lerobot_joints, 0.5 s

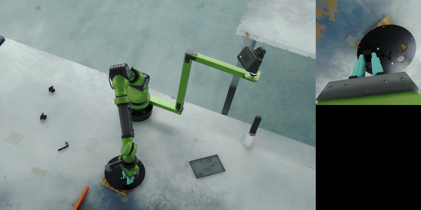R joints 5 38 32 96 -40 61 -127, 429 148 822, 1 2 -100, -55 -83 -2, 22. Camera 1297 494 2383, -64 -19 -75, -37 92 9
{"j1.pos": 4.8, "j2.pos": 37.8, "j3.pos": 32.0, "j4.pos": 96.2, "j5.pos": -39.7, "j6.pos": 60.8, "j7.pos": -126.9, "grip.pos": 23}

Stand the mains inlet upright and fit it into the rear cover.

{"j1.pos": 4.7, "j2.pos": 38.3, "j3.pos": 31.8, "j4.pos": 96.3, "j5.pos": -39.8, "j6.pos": 60.2, "j7.pos": -126.5, "grip.pos": 18}
